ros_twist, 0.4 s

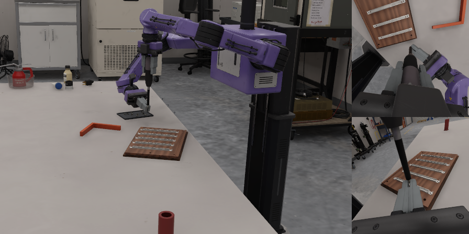R 459 -99 96, -17 95 -27, 98 17 0, 3. L 455 -86 261, 1 0 -100, 57 -82 1, 32. Base. Camera 1130 1771 667, -38 -88 -29, -92 39 4

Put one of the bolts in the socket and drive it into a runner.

right_twist: {linear: {x: 0.003, y: 0.007, z: -0.004}, angular: {x: 0.49, y: 0.08, z: 0.01}}
right_gripper: {position: 0.005}
left_twist: {linear: {x: 0.000, y: 0.000, z: 0.000}, angular: {x: 0.00, y: 0.00, z: 0.00}}
left_gripper: {position: 0.022}
cmd_vel: {linear: {x: 0.000, y: 0.000}, angular: {z: 0.000}}
